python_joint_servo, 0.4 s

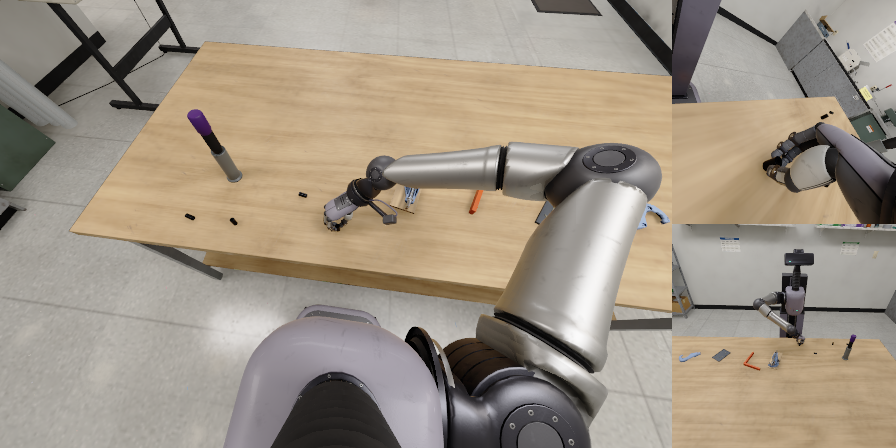R joints 107 30 54 110 -44 -36 -67, 371 38 24, 0 0 -100, -37 93 0, 4, tips 13 31 104, 20 50 105, 5 46 105, -9 36 47. Torso joints 677. Base. Head 8 64. Camera 112 7 568, 43 6 -90, 14 -99 0
arm.servo_j([1.866, 0.531, 0.934, 1.915, -0.776, -0.623, -1.168])
arm.gripper.move(0.004)
arm.move_thumb(0.013, 0.031, 0.104)
arm.move_index(0.020, 0.050, 0.105)
arm.move_middle(0.005, 0.046, 0.105)
arm.move_ring(-0.009, 0.036, 0.047)
torso.move(0.677)
base.move(0.000, 0.000, 0.000)
head.move(0.138, 1.117)

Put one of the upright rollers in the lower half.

arm.servo_j([1.924, 0.584, 0.932, 1.929, -0.752, -0.647, -1.136])
arm.gripper.move(0.000)
arm.move_thumb(0.014, 0.041, 0.100)
arm.move_index(0.018, 0.043, 0.102)
arm.move_middle(0.005, 0.041, 0.103)
